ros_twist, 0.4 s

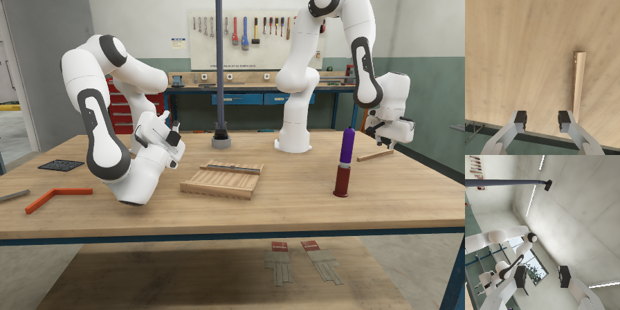R 487 -155 1004, -61 35 71, 61 -36 71, 40. L 294 678 849, 0 -1 -100, -95 -32 1, 40. Camera 1343 5 1186, -94 4 -33, 4 100 0

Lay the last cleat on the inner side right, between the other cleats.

right_twist: {linear: {x: 0.000, y: 0.000, z: 0.000}, angular: {x: 0.00, y: 0.00, z: 0.00}}
right_gripper: {position: 0.040}
left_twist: {linear: {x: -0.083, y: 0.173, z: -0.042}, angular: {x: -0.01, y: 0.00, z: 0.25}}
left_gripper: {position: 0.040}
